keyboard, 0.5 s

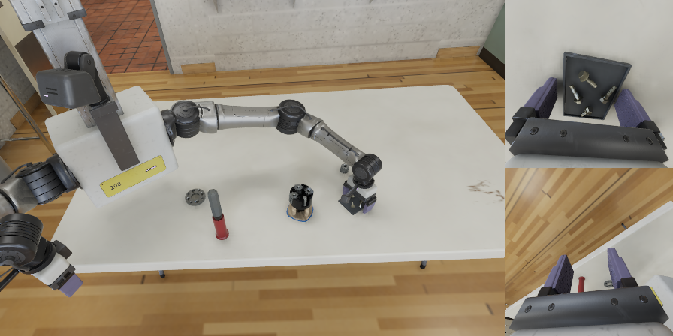R -466 645 297, 0 100 -1, -88 0 48, 56. L 335 927 709, 0 100 0, -53 0 85, 93. Base. Camera 940, -4 72 69, 100 6 0

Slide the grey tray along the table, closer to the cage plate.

L> x27
